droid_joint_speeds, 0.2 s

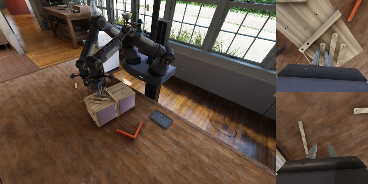R joints -10 57 -17 83 -9 41 32, 546 -192 56, 0 0 -100, -42 -91 0, 36. L joints -47 78 -71 64 50 75 114, 588 44 176, 0 -1 -100, 84 54 0, 15. Torso joints 536. Base. Camera 901 604 725, -59 -47 -65, -65 76 5

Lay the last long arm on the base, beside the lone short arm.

[0.00, 0.00, 0.00, 0.00, 0.00, 0.00, 0.00, 0.68, -0.01, -0.01, 0.00, 0.03, 0.00, -0.01, -0.02, 1.00, 0.000, 0.000, 0.000, 0.00]
